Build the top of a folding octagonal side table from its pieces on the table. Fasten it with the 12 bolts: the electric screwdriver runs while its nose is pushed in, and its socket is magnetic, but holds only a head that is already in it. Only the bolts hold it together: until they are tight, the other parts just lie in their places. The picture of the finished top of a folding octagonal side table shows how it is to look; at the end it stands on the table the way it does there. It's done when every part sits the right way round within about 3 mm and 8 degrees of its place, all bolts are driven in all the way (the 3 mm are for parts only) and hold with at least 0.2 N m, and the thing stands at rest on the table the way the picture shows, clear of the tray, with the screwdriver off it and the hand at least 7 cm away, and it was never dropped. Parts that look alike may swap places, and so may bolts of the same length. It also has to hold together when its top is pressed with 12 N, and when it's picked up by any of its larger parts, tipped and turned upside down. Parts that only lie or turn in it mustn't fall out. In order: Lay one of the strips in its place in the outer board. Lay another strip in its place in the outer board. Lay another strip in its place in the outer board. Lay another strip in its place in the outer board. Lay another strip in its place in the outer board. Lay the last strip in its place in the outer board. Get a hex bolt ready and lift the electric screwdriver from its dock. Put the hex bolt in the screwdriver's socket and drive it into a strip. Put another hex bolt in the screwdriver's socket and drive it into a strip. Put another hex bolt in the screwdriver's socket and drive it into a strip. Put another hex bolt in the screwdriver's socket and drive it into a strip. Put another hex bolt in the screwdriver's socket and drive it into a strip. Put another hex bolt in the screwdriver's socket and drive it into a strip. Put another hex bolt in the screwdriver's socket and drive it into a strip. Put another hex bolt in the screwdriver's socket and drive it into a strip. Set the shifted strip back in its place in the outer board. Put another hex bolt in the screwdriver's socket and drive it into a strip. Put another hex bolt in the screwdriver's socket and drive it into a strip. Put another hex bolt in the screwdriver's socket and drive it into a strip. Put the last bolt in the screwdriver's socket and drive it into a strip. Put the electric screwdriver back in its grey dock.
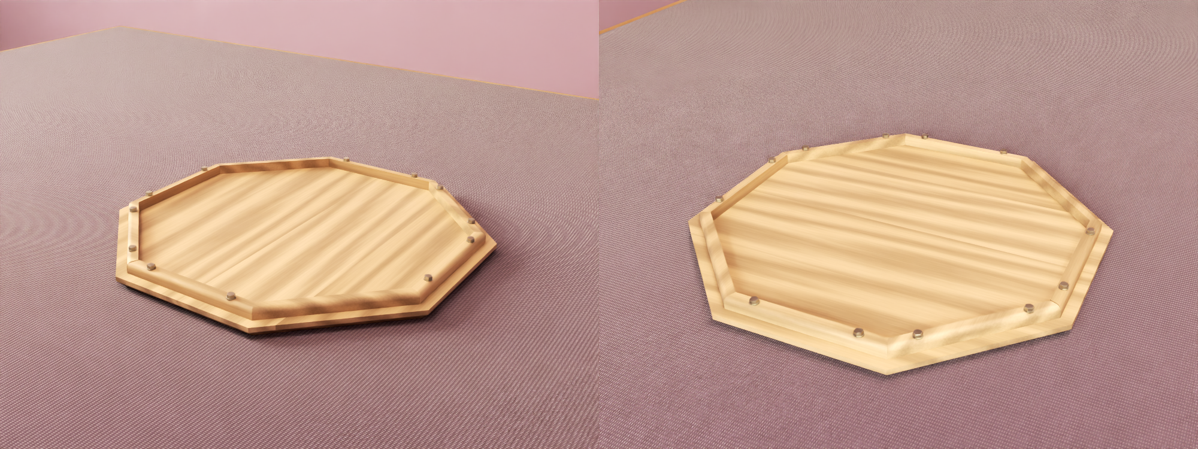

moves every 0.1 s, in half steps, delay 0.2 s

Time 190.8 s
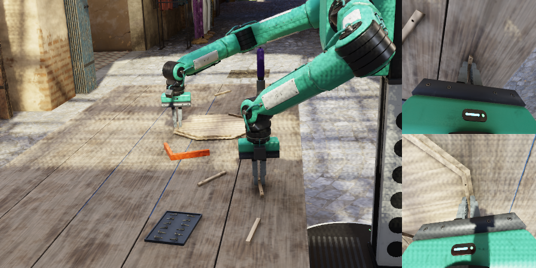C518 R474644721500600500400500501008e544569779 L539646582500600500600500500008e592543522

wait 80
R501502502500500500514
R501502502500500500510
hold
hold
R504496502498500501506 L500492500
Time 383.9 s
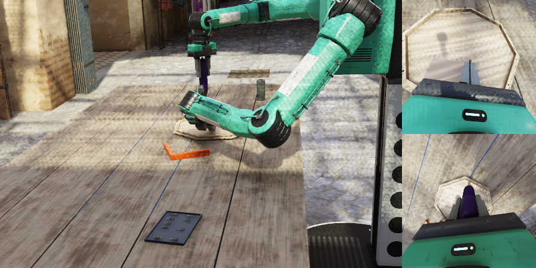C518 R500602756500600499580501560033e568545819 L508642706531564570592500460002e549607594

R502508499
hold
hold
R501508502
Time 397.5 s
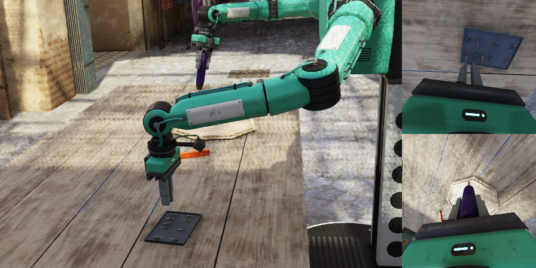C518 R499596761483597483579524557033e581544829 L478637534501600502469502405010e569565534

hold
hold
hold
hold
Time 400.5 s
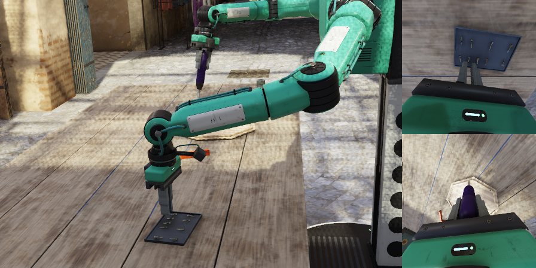C518 R499596761483597483579524557033e581545829 L478641532500600500468500405010e569566535

hold
hold
hold
hold
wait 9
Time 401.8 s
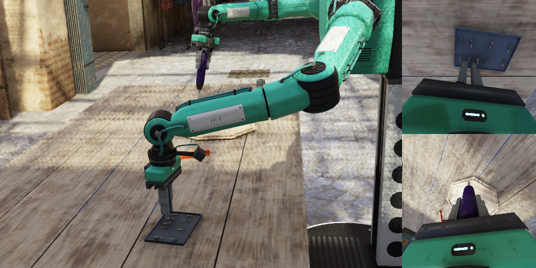C518 R499596761483597483579524557033e581545829 L478641532500600500468500405010e569566535

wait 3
R502498499 L502500503
R500502493 L502504503500498500500
R500506493 L502510503
R502508496 L501512502500498500500
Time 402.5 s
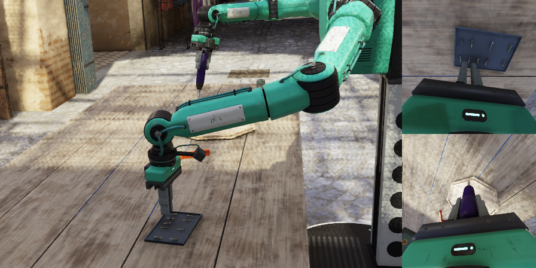C518 R499596760483597483579524557033e581545828 L477641532500600500468500405010e569566535

R503506498 L503512501
R504502500 L503508501
R506500501 L501506502
R508500505 L501504502
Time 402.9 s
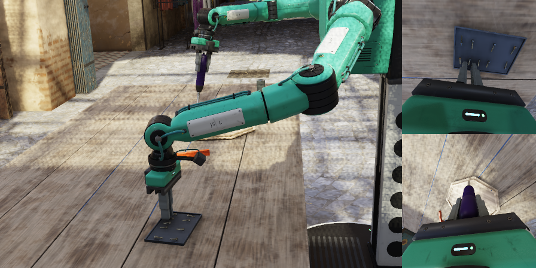C518 R498598759483597483578524557033e580546828 L478644532500600500469501405010e569568536

R508500505 L503502501
R506498506 L503500501
R505498504 L503500501
L504502500
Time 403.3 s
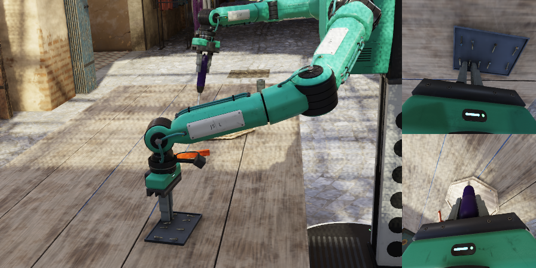C518 R499599760482597483578524557033e581546828 L477645532500600500469500405010e568568536

R496498498502500496500
R489496490507500493500
R485494483513500490500 L502500499
R483494480513500487500
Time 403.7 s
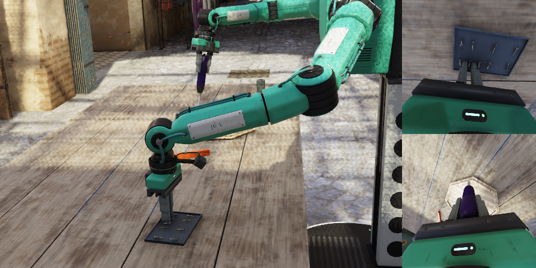C518 R498599759485598485579521558033e578546827 L478646532500600500469500405010e568568536

R489494486508500490500
R497496495
hold
hold
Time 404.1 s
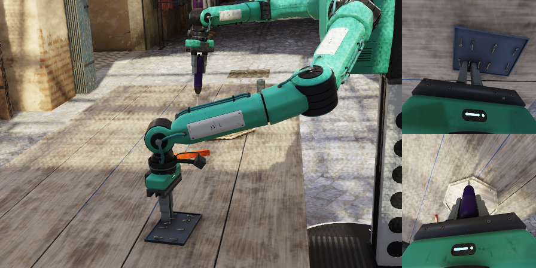C518 R495599756491599491580512558033e571545822 L478646532500600501469501405010e568568536

R502494499502500499500
hold
hold
hold
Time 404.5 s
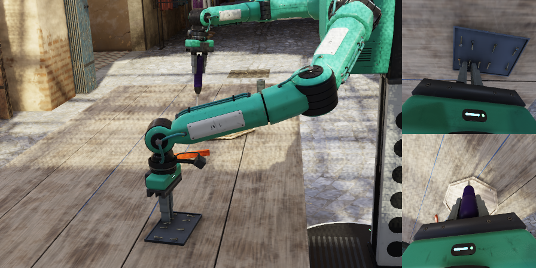C518 R495599756492599491580512559033e570545821 L478646532500600500469500405010e568568536

hold
hold
hold
hold
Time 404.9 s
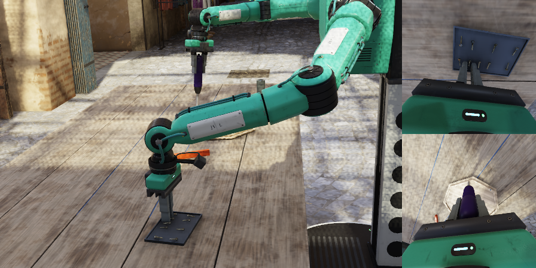C518 R495599756492599491580512558033e571545821 L478646532500600501469501405010e568568536

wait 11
R502496499502500499500 L503500501500500500490
R493498493506500494500
R485498483513500490500
R484500482513500490500
R490502487509500492500 L503498501
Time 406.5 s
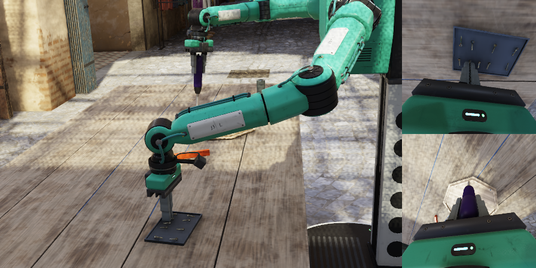C518 R494599755495600494581508559033e566544818 L478646532500600500469500405002e568568536

R497504495504500495500 L501488502
R500506500 L503476508500498500500
R503506501 L509462530502494499500
R504508500 L515458554505488497500
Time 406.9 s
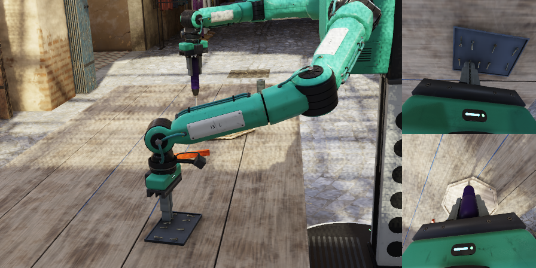C518 R491600752500600500581500559033e562544814 L477644532500600501469501405002e569567536

R504510500 L517464577510482494500
L520474593514476492500e499496498
R503508501 L521486605514474492500
L520492612514474492500
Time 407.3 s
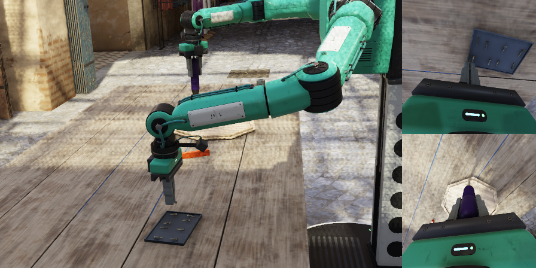C518 R492601752499600501581500559033e562544814 L480637545503600506480506402002e570565534

L521496614515474490500
L520496612514474489500
R504508502 L521492609511474488500
L522490611511474488500
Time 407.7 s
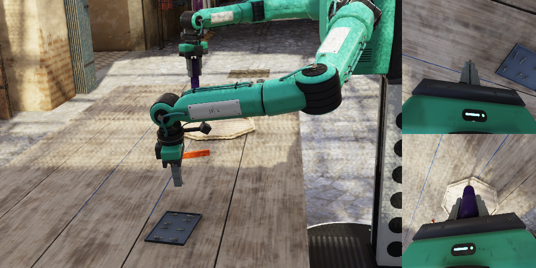C518 R492601752500600501581500559033e561544814 L484636569507598517500517401002e569569536

R502506503 L524492610513474487500
R499506503 L525494609513476487500
R500508500 L524494610512476485500e481524526
L522494611510476486500
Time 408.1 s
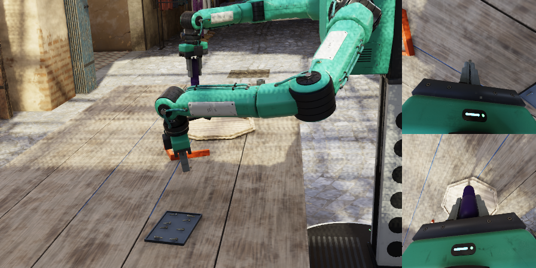C518 R492601752500600500581500559033e562544814 L488635590511596526519523405002e567573538

L522494611510476486500
L523496613511476484500
R504508500 L521494609511476484500
L518492609510476482500
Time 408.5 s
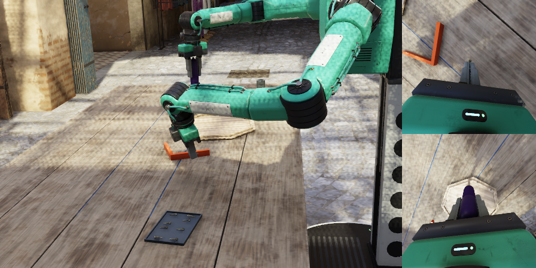C518 R491601752500600500581499559033e561544813 L493634614516592536538528412002e563579544

L517492607510476482500
L518494609510478482500
L521498609508478483500
R504508502 L523500608507478481500e476532553
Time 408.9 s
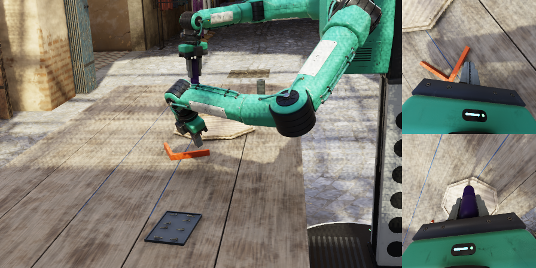C518 R491601752500600501581500559033e561544813 L497633640521586547560527424002e557589556

L523500606509478480500
R501508502 L521496605509480480500
L521496605508480479500
R503506501 L518498604508480479500
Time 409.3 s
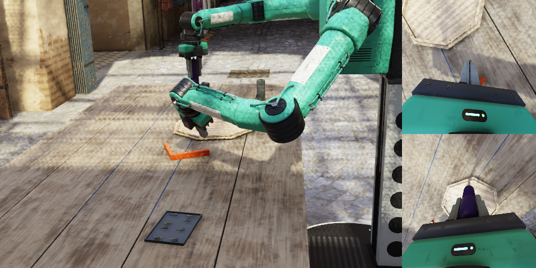C518 R491601752500600500581500559033e561544813 L501633661524580555573522435002e553594565

L519502603508480479500
R503508501 L518504602508480479500
L517510595506482480500
R503508501 L517518584505486481500
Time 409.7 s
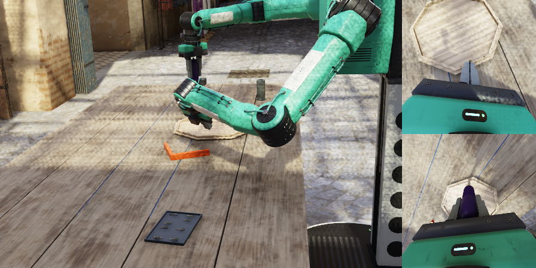C518 R491601752500600500581500559033e561545813 L505633687528571564586511450002e549603583

R503508501 L514524564505490485500
R503508501 L509524544504492491500
R503508501 L505522523502494496500
L503518508
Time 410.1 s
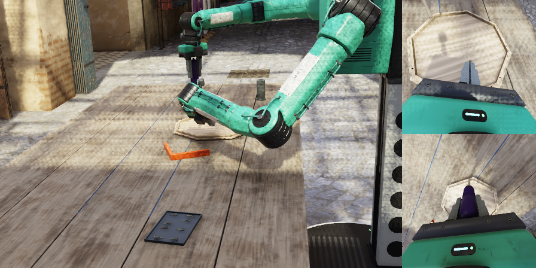C518 R491602752500600500581500559033e561545813 L508637702531566569591502458002e549607592

L501514502500500500500
L500510500
L499508498
L501506497
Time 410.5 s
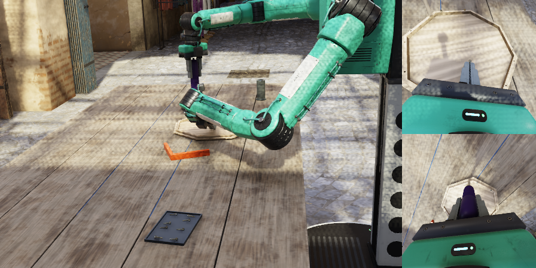C518 R491602752500600500581500559033e562545814 L508642706531564570592500460002e551609595

R502508499 L501504497
L502504499
R502508499
hold
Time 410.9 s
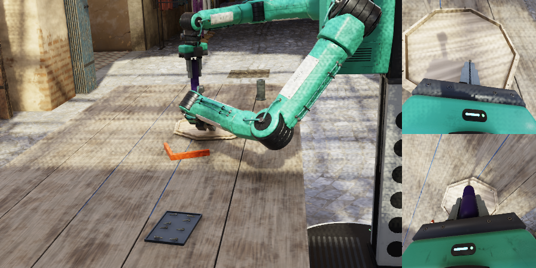C518 R491602752500600500581500559033e561545813 L508642705531564570592500460002e551610595

hold
R503508501
hold
hold
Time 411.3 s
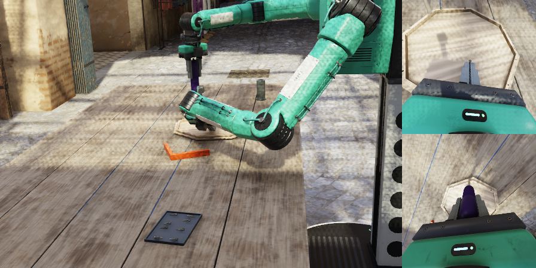C518 R491602752500600500581500559033e561545813 L508642705531564570592500460002e551610595

hold
hold
hold
hold
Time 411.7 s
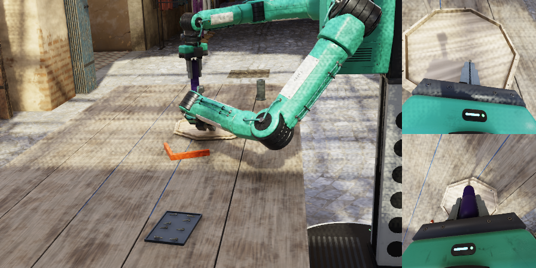C518 R491602752500600500580500559033e561545813 L508642705531564570592500460002e551610595

hold
hold
hold
hold
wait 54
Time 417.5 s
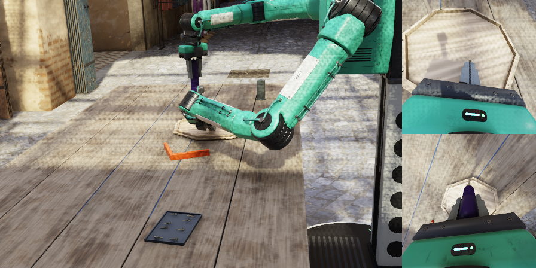C518 R491602752500600500581500559033e561545813 L508642705531564570592500460002e551610595

hold
hold
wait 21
R502502499
R502494499
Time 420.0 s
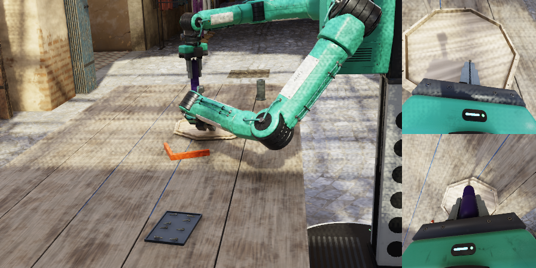C518 R491602752500600500581500559033e561545813 L508642705531564570592500460002e551610595

R502478499
R503460498
R506434487
R511420472
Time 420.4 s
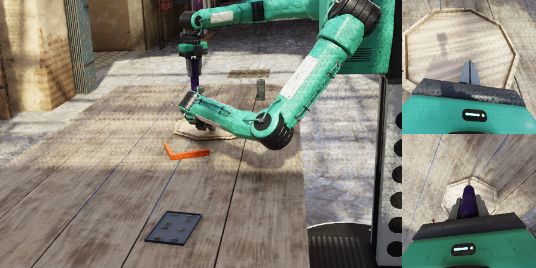C518 R492598752500600500581500559033e561543814 L508642706531564570592500460002e551610595

R517424452 L501500497
R523436434 L501492497
R526452420 L501480497508500497500e497496495
R528468409 L501466497519500493500
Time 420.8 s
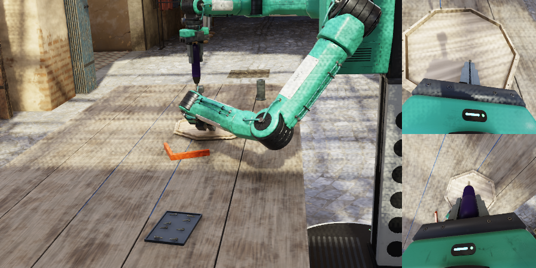C518 R495583743500600500581500559033e558537810 L508642705531564570592500460002e551609595

R528482405 L501460494529500487500
R526488401 L501460494539500483500
R525490407 L500464496542500481500
R525492416 L501470497541500482500
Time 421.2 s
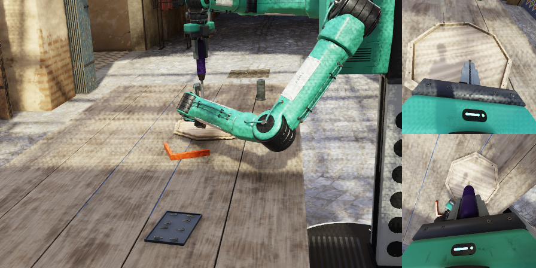C518 R500579725500600500581500559033e552535803 L507635705535550579592500460002e552610594

R523494431 L502474499535500485500
R520498445 L502478499528500488500
R513504464e487498475 L502486499519500493500
R509508480 L502492499511500495500e505506511
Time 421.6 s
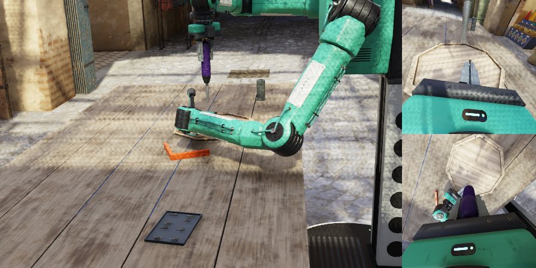C518 R505578707500600500581500559033e544535791 L507629704539519590592500460002e559617597

R506504494e498504497 L503494501507500496500
hold
hold
hold
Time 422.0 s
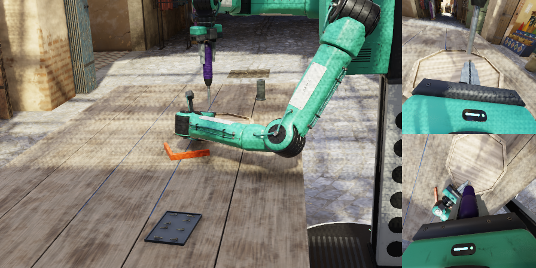C518 R506580705500600500581500559033e543535789 L507628704540512591592500460002e561619598

hold
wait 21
R503498498
R507504496
R508508495
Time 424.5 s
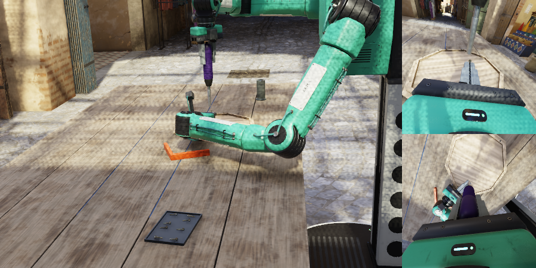C518 R506580704500600500581500559033e543535789 L507628704540512591592500460002e560618598

R506508494
R504508495
R503508498
R504506500
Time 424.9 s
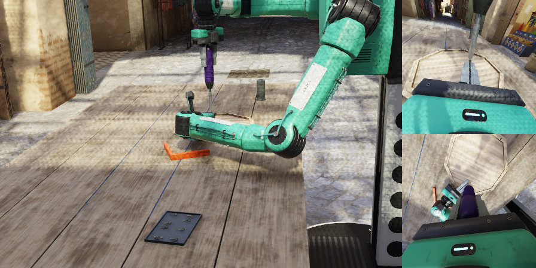C518 R506583703500600500581500559033e543536788 L507628704540512591592500460002e560618598

R503504501
R503506501
R503512501
R503512501
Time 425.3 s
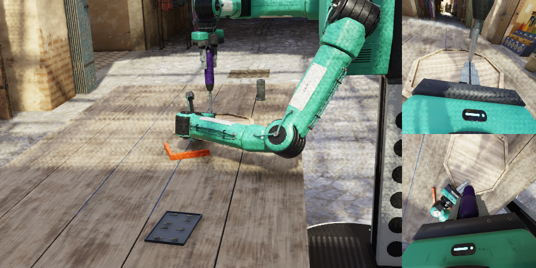C518 R507584703500600500581500559033e543537789 L507628704540513591592500460002e560618598

R503508501
R504504500
R504498500
R504494502
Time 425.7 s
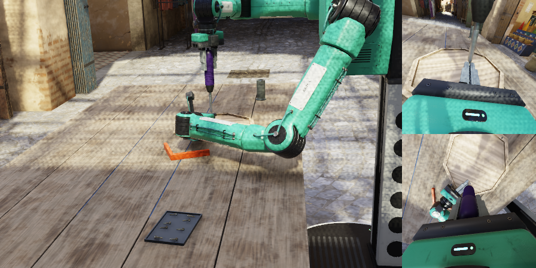C518 R507585703500600500581500559033e543538788 L507629704540513591592500460002e560618598

hold
L502496499
hold
hold
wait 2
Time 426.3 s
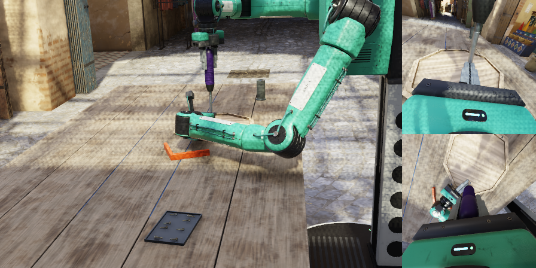C518 R507585703500600499581501559033e543537789 L507628704540513591592500460002e560618598

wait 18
L502498499500500500514
hold
hold
hold
hold
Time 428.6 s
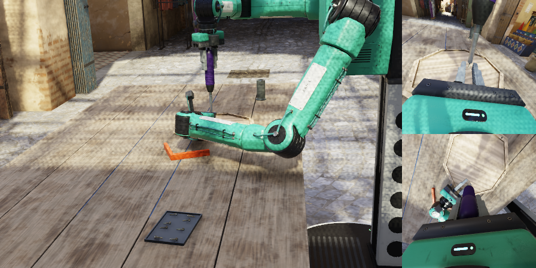C518 R507585704500600500581500559033e543537789 L507628704540513591592500460016e560618598

L501496497495500503500
L497494492488500507500
L493492481475500513500
R503496501 L488492465464500518500
R499498510498500501500 L482490441458502526500
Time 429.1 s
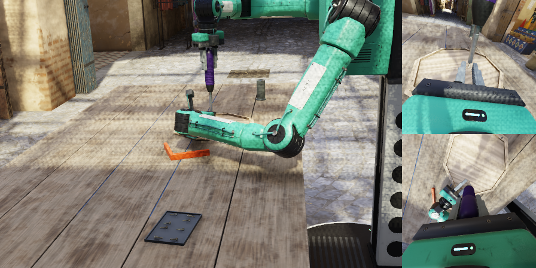C518 R507585704500600500581500559033e543537789 L506628703539520590592500460016e558616595

R493498523497500502500 L480490418456506532500
R483498544496500505500 L478492403461510531500
R472500562494500509500 L477494399470512531500
R464506579492500510500 L481494397476514529500e494448438
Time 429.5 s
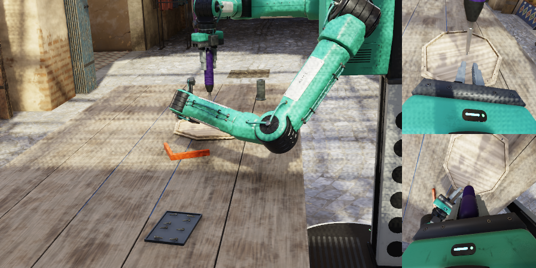C518 R506585706499600499581501559033e544538791 L503626691534550580591505458016e552607584

R461510588490500511500 L487494395481516526500
R458510595490500511500 L487498395485518526500
R458510595489500509500 L486504398489518524494
R458512592490500511500 L479504395489520521500
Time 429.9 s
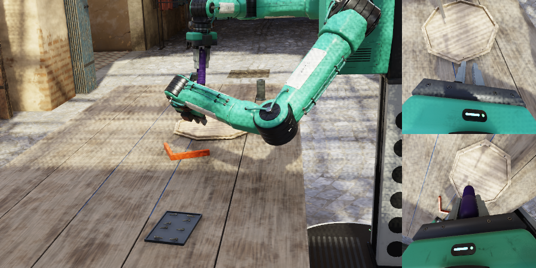C518 R498587722492599493580510559033e552540804 L498625668528571565584515447016e551596570

R465518580492500510500 L477504394489520521500
R474520564495500508500 L478506393489520521500
R481518545496500505500 L483508393491520520500
R491516524 L487508395490522518500
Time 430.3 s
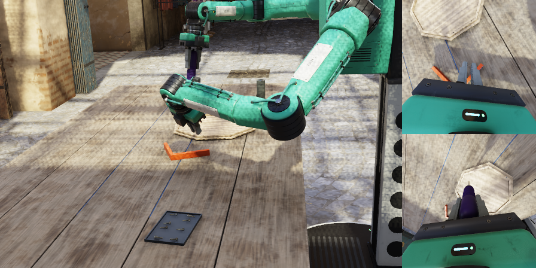C518 R488592743485598485579521558033e564545816 L493626643523581553570524433009e556588556

R499512510 L485504396490522518500
R501504502499500503500 L488500397490522518500
R503498501 L489500396489522516500
L487500395489522516500
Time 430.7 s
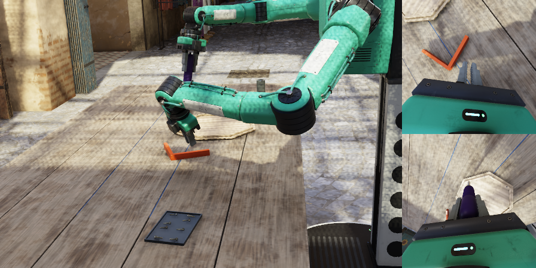C518 R486596748483597483578523558033e566546817 L490628620519588544555528421009e561581547

L484500395489522516500
L484502395489524516500e511468476
L485502396488524515500
L486502394488524515500
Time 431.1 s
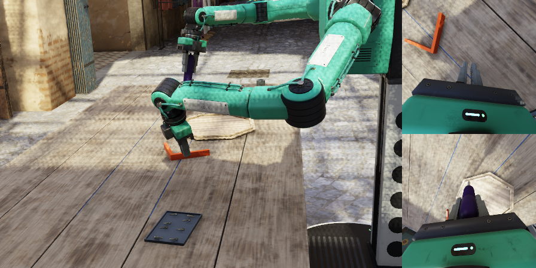C518 R486596748482597483578524557033e566546818 L487628599515592535539527412009e564576542

L486504394487524513500
R503496501 L484506395487524513500
L483506397485524514500
L484504399486524511500
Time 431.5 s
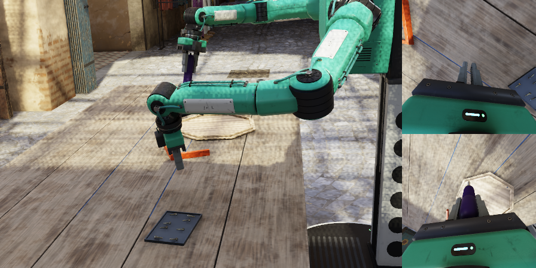C518 R486596748483597483578524557033e566546817 L483630576511596525520523405009e567570538

L486502398486524511500
L487506395486524511500
L488510397485524510500
L488514404486522508500
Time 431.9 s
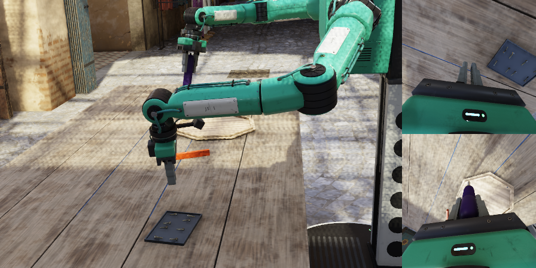C518 R486596747483597483578524557033e566546817 L479631553506599514500514401009e569567535

L489518415488520507500
L493526436489516505500
L498528459490510504500
L500524481495506503500
